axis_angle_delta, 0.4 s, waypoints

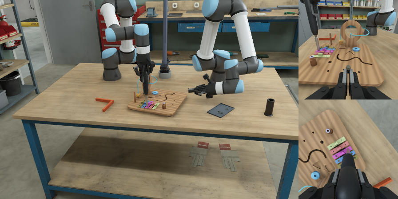R 545 -27 218, 2 1 -100, 73 -68 1, 30. L 444 241 99, -18 -96 -21, -98 18 1, 3. Camera 1915 318 796, -87 -21 -46, -21 98 -5

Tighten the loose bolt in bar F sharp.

right position: 0.0 0.0 -0.1; gripper: 2.1
left gripper: 0.0
